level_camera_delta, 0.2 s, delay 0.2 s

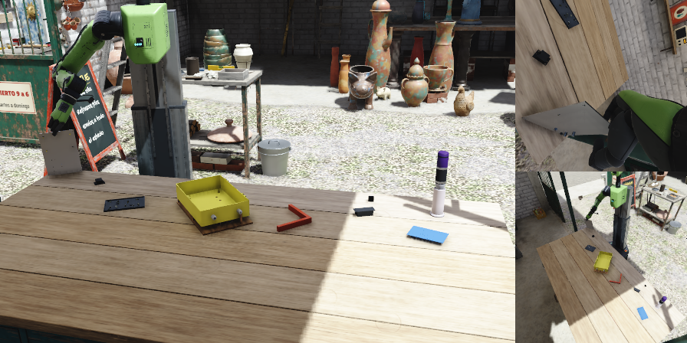R -869 637 2137, -52 84 16, -2 17 -98, 21, tips 17 21 106, 17 72 108, 6 43 74, -10 40 66. Base. Camera 1590, -1 37 93, 100 3 0

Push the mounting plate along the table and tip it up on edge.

R496499514496497497501t500500500i500501499m500500500r500500500
